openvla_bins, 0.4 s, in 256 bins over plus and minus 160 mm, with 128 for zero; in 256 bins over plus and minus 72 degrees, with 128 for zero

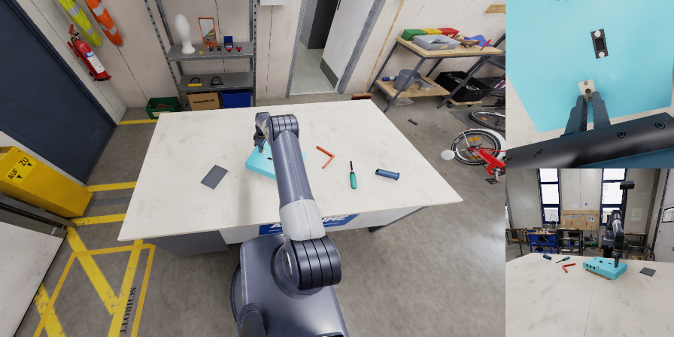R 50 -114 1025, 0 59 81, -39 74 -55, 12. Base. Head -6 54. Camera 842, 0 -59 -81

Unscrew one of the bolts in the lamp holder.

127 129 127 128 151 159 27 128 128 128 128 128
